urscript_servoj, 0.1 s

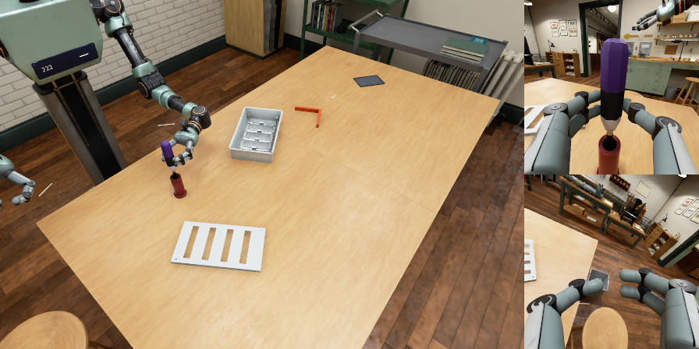R joints 30 29 106 16 -67 74, 701 -400 365, 92 -14 -36, 6 -87 49, 20, tips 0 -19 129, 12 18 131, -12 18 131. L joints 27 -1 65 86 -67 3, 652 17 175, 38 -92 -5, -92 -38 -1, 24, tips 0 21 146, 12 -20 147, -12 -20 146. Torso joints 691. Base. Camera 1379 -342 877, -46 52 -72, 76 65 -1
servoj([0.5231, 0.5108, 1.8455, 0.2796, -1.1630, 1.2847]) # right
rq_move(216) # right
set_thumb([0.000, -0.019, 0.129]) # right
set_index([0.012, 0.018, 0.131]) # right
set_middle([-0.012, 0.018, 0.131]) # right
servoj([0.4756, -0.0103, 1.1265, 1.4923, -1.1761, 0.0452]) # left
rq_move(206) # left
set_thumb([0.000, 0.021, 0.146]) # left
set_index([0.012, -0.020, 0.147]) # left
set_middle([-0.012, -0.020, 0.146]) # left
set_torso([0.691])
set_base([0.000, 0.000, 0.0000])

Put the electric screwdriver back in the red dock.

servoj([0.5222, 0.5117, 1.8470, 0.2799, -1.1630, 1.2859]) # right
set_thumb([0.000, -0.018, 0.129]) # right
set_index([0.012, 0.017, 0.131]) # right
set_middle([-0.012, 0.017, 0.131]) # right
servoj([0.4829, -0.0105, 1.0473, 1.5218, -1.1718, -0.0331]) # left
rq_move(236) # left
set_thumb([0.000, -0.003, 0.135]) # left
set_index([0.012, -0.002, 0.140]) # left
set_middle([-0.012, -0.003, 0.140]) # left
set_base([0.000, 0.000, -0.0002])
